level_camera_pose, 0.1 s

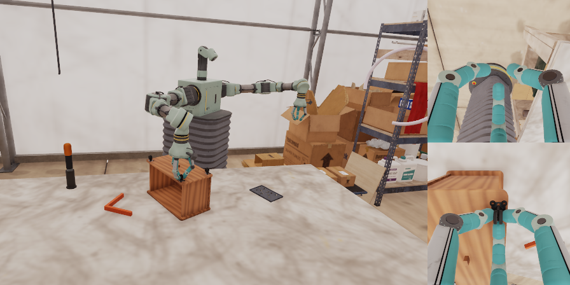R -107 511 1090, 0 100 1, -98 0 -18, 10, tips 0 -15 145, 11 7 144, -10 6 144. L 637 452 2043, 0 100 0, 76 0 -65, 27, tips 0 21 146, 18 -11 146, -18 -11 146. Base. Camera 705, 2 31 95, 100 -6 0
R473628522500600501402500482010t500500500i500500500m500500500 L659613761500600500576500435027t500500500i500500500m500500500 B500500500

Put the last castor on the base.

R473628522500600501402500482000t500503499i496497498m503498498
